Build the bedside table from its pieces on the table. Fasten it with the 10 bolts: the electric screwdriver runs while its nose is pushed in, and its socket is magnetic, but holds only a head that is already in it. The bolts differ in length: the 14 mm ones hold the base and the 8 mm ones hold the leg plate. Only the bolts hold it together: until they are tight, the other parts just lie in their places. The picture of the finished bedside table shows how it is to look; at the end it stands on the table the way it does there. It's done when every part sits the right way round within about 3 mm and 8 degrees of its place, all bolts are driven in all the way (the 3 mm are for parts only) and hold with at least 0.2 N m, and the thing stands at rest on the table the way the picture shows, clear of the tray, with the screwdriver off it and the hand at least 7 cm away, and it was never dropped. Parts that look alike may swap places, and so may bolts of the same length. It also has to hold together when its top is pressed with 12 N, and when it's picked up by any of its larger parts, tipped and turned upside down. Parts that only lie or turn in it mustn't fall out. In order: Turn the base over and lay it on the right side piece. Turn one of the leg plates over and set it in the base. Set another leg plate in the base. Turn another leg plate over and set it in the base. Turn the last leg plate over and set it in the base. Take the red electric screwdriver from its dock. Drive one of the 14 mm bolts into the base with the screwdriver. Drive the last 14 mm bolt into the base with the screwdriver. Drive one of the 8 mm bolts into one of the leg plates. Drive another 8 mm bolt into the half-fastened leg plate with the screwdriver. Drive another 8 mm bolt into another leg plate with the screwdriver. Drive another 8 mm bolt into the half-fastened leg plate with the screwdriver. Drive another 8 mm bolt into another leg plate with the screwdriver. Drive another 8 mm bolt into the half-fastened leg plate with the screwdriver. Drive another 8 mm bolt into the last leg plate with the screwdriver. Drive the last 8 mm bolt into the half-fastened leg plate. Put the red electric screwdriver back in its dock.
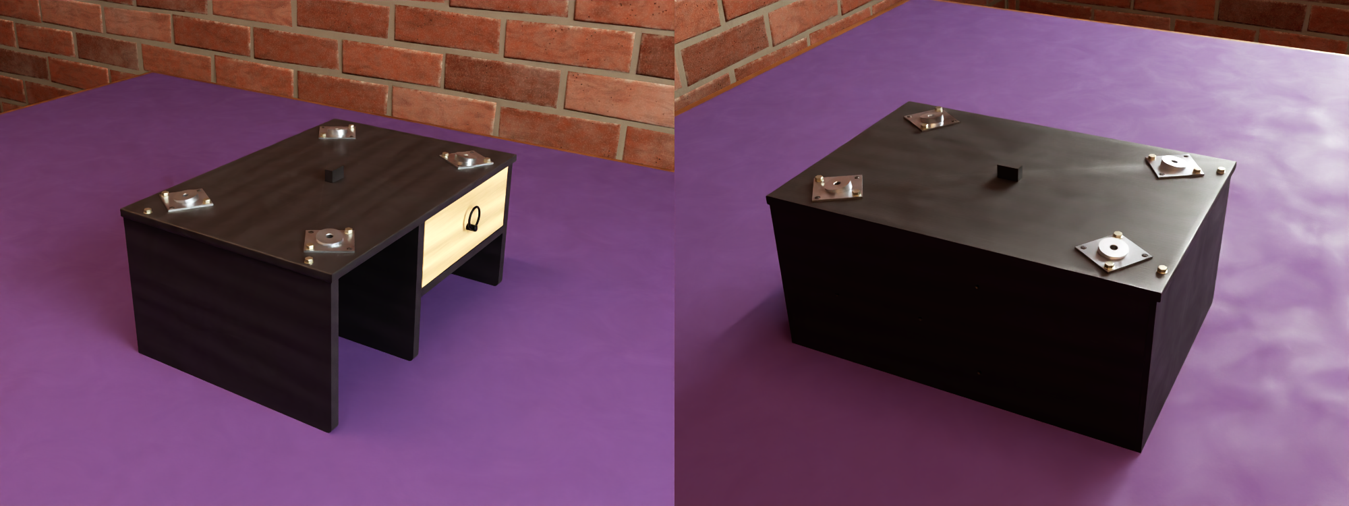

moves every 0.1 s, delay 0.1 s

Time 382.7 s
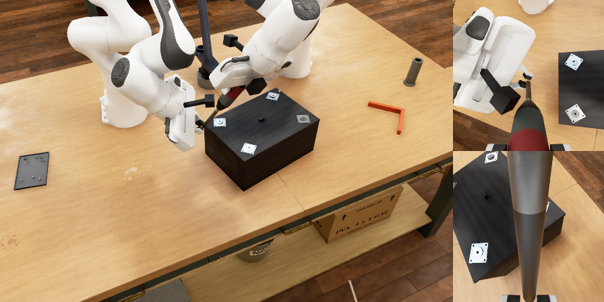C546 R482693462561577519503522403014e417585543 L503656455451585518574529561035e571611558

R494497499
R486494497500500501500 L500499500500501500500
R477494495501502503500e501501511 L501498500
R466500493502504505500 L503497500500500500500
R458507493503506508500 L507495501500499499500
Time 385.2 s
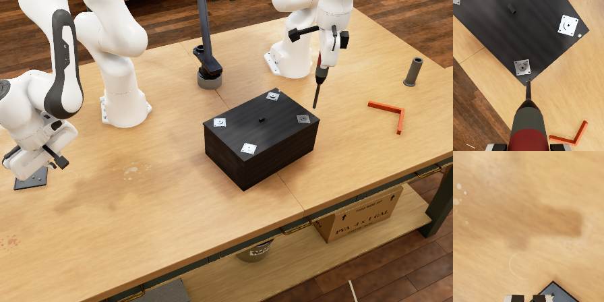C546 R372721453515599509434516426007e399587522 L569666500498600500509500600035e561585617

R455516522499510509500
R456518523499510509500
R459519522499510509500
R464521520499509508500e478508490
R474521514499506506500
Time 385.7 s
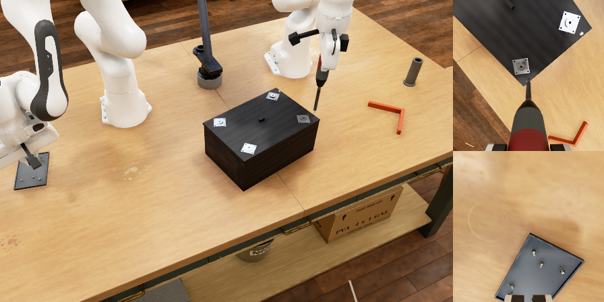C546 R351729463503600506422506437007e392589519 L569667500498600500509500600035e561585616

R485520509499503504500
R494515503
R498509501
hold
R500501500
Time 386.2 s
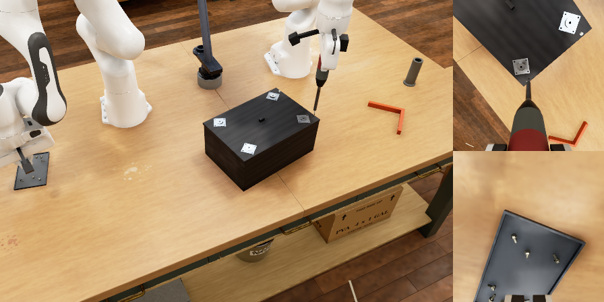C546 R343738467497600505418500442007e384593514 L569667500498600500509500600035e561585616

hold
hold
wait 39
R500503500500501500500
R501511499
R503522498500502500500
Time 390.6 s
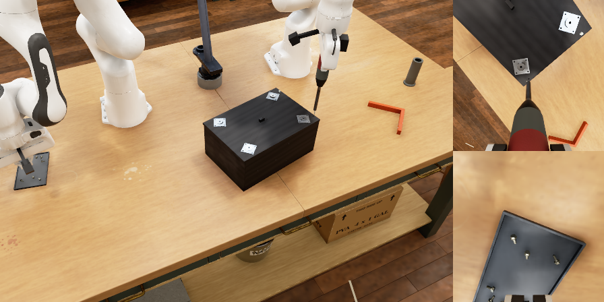C546 R343739467497600505418500443007e383594512 L569667500498600500509500600035e561585616

R504525498500503500500
R502518499
hold
R500501500
hold
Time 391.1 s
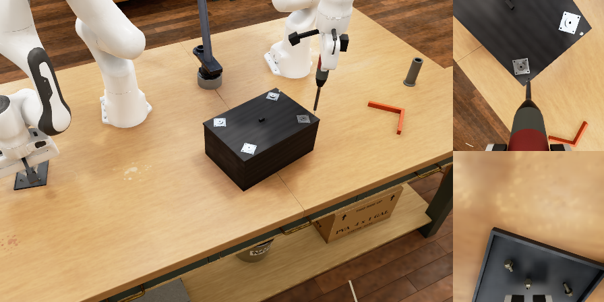C546 R344747466497600505416500445007e379599506 L569667500498600500509500600035e561585616

hold
hold
hold
hold
R500500500
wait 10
R500501500
R500502500
R500503500
R500503500
R500503500
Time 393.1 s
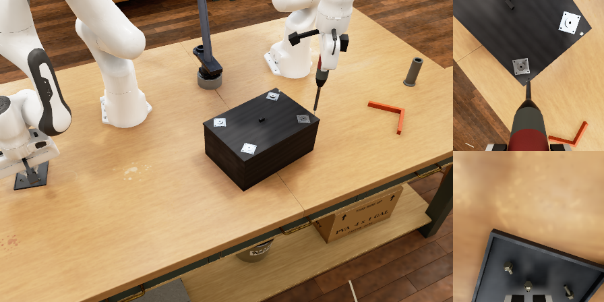C546 R344747466497600505417500445007e379599505 L569667500498600500509500600035e561585616

R500502500
R500502500
R501502500
hold
hold
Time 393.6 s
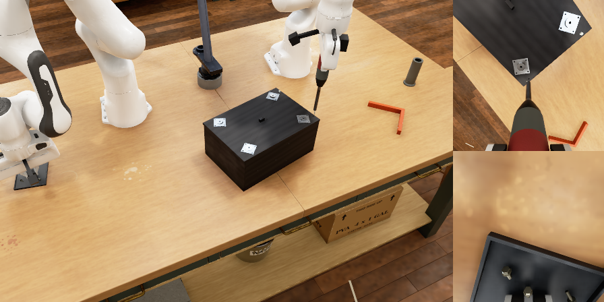C546 R344749466497600505417500445007e378600504 L569667500498600500509500600035e561585616

hold
R500500500500500500497
hold
hold
hold
hold
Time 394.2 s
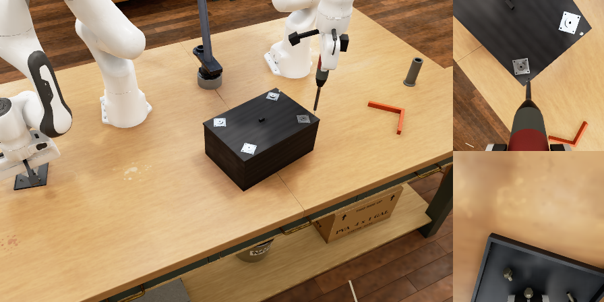C546 R344749466497600505417500445002e378600504 L569667500498600500509500600035e561585616

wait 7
R500500500500500500497
R500497500
R499494500
R499488500500500500504
R500484500
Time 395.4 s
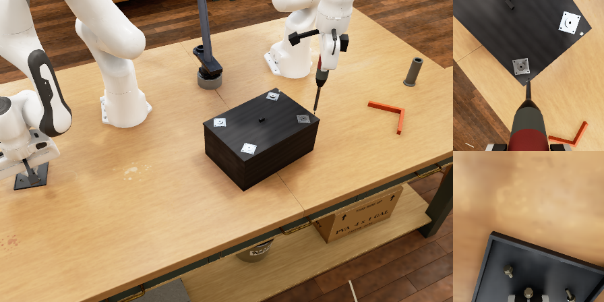C546 R344748466497600504417500445002e379599505 L569667500498600500509500600035e561585616

R500484500
R500489501
R500494501
hold
hold
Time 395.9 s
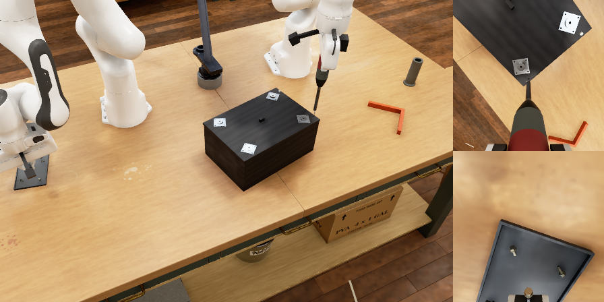C546 R344741467497600505417500445002e383595510 L569667500498600500509500600035e561585616

hold
hold
hold
hold
hold
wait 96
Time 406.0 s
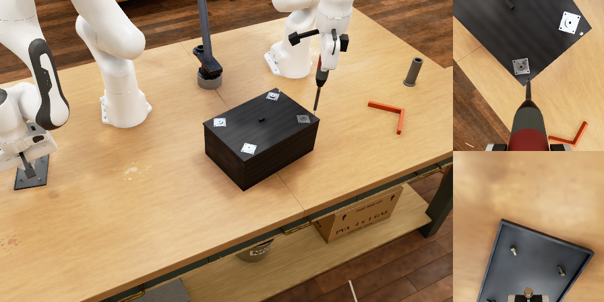C546 R344741467497600505417500445002e383595510 L569667500498600500509500600035e561585616

hold
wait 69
L500500500
L499502501
L498506503
L498507504
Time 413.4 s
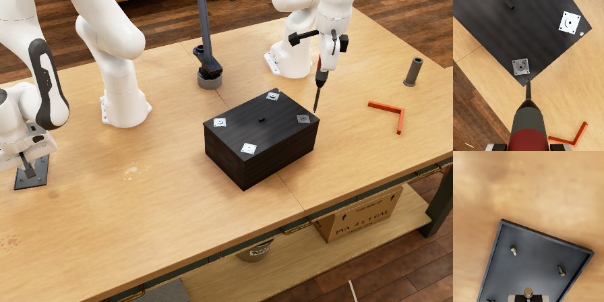C546 R344741467497600505417500445002e383595510 L569668501498600500509500600035e561585616

hold
hold
hold
hold
hold
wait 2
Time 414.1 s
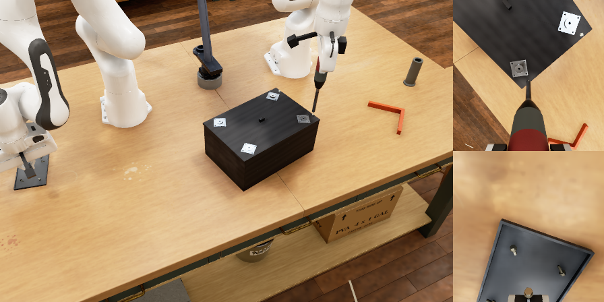C546 R344741467497600505417500445002e383595510 L569669502498600500509500600035e561585617

hold
hold
hold
hold
hold
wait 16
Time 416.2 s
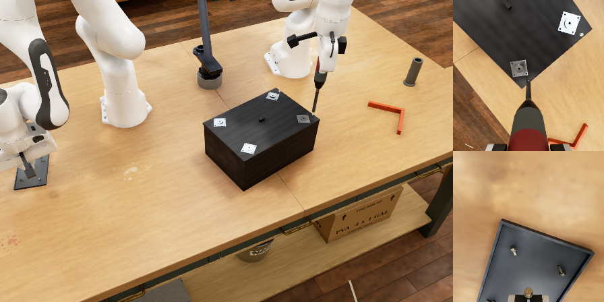C546 R344741467497600505417500445002e383595510 L569669502498600500509500600035e561585617

hold
hold
hold
hold
hold
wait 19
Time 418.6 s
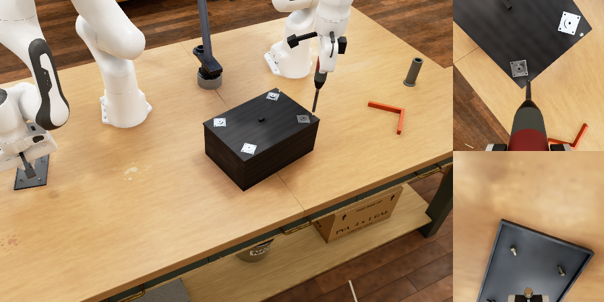C546 R344741467497600505417500445002e383595510 L569669502498600500509500600035e561585617

hold
hold
hold
hold
hold
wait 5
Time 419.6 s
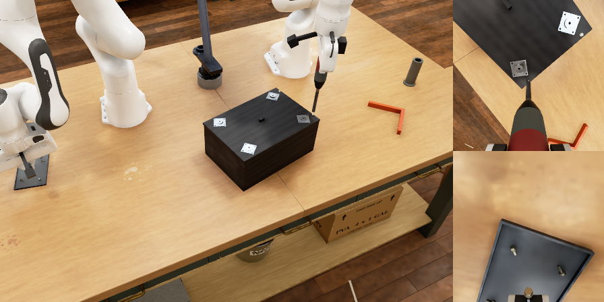C546 R344741467497600505417500445002e383595510 L569669502498600500509500600035e561585617

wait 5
L500499499
L500499498
L501500497
hold
hold
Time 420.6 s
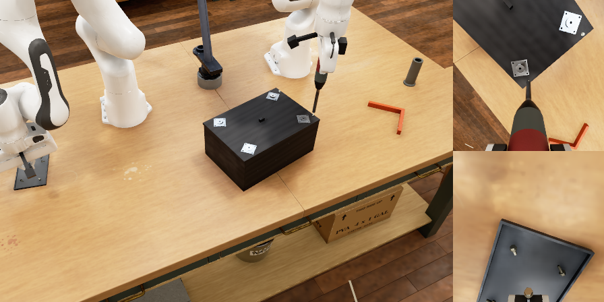C546 R344741467497600505417500445002e383595510 L569670501498600500509500600035e561585616

hold
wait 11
L500501500
hold
L500501500
hold
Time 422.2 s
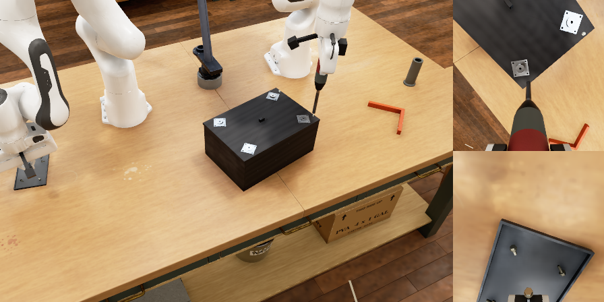C546 R344741467497600505417500445002e383595510 L569670501498600500509500600035e561585616

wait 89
R500497499 L500501500
R503493498500499499500 L500503500
R510487494500497497500 L500505500
R519484489501495495500 L500505500
R530481484501493493500 L500504500
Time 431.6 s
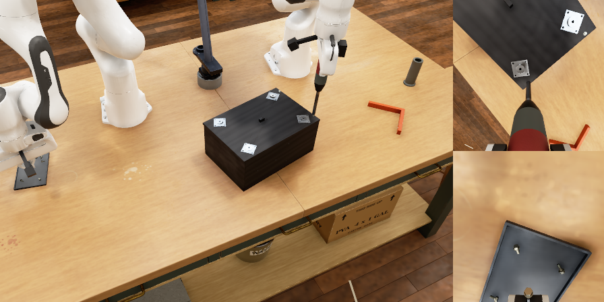C546 R346739466499600505418502443002e384594513 L569672501498600500509500600035e562585615

R539479481501491492500 L500503500
R544479479501490491500 L500504500
R546481478501490490500 L500505500
R547482479501490490500
R547481480500490491500
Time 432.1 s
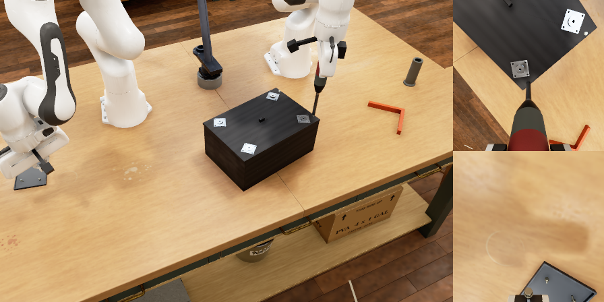C546 R368728455513599508430515430002e396589519 L569672500499600501509500600035e562585614

R547481483500491491500 L500504500
R548481485500491491500
R549481489500491491500
R551482492499492491500
R551483494499492491500
